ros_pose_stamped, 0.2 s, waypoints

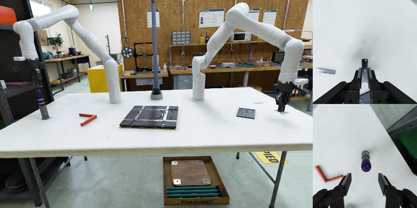R 349 -713 236, 0 0 -100, -62 -79 0, 62. L 493 682 80, 1 0 -100, 52 -85 0, 13. Camera 1373 41 430, -94 -3 -33, -2 100 -4
right_pose: {position: {x: 0.3486, y: -0.7127, z: 0.2358}, orientation: {x: 0.945, y: -0.326, z: 0.001, w: 0.000}}
right_gripper: {position: 0.0619}
left_pose: {position: {x: 0.4925, y: 0.6820, z: 0.0797}, orientation: {x: -0.963, y: -0.270, z: -0.003, w: 0.001}}
left_gripper: {position: 0.0130}

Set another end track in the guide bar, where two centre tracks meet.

right_pose: {position: {x: 0.3485, y: -0.7128, z: 0.2358}, orientation: {x: 0.945, y: -0.326, z: 0.001, w: 0.000}}
left_pose: {position: {x: 0.4779, y: 0.6298, z: 0.0880}, orientation: {x: -0.986, y: -0.169, z: 0.003, w: 0.003}}
left_gripper: {position: 0.0083}
